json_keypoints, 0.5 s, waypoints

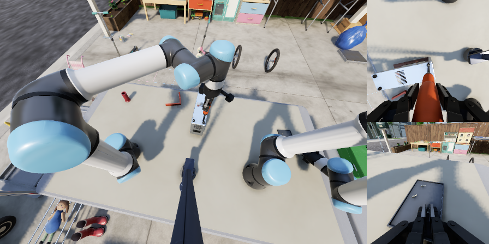R 313 -707 30, 82 33 -47, 37 -93 0, 6. L 295 -44 345, 0 -2 -100, -97 26 -1, 42. Camera -95 12 846, 48 9 -87, 18 -98 0
{"right": {"points": [214.7, -746.3, 85.9, 308.3, -694.7, 29.9, 318.0, -719.1, 29.8]}, "left": {"points": [295.0, -42.3, 465.0, 265.3, -36.2, 344.8, 325.3, -52.4, 345.2]}}

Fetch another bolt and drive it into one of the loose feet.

{"right": {"points": [248.0, -699.2, 148.4, 337.3, -652.3, 82.6, 345.5, -670.8, 83.7]}, "left": {"points": [307.6, 24.7, 466.8, 282.6, 29.6, 346.6, 333.3, 15.8, 347.0]}}
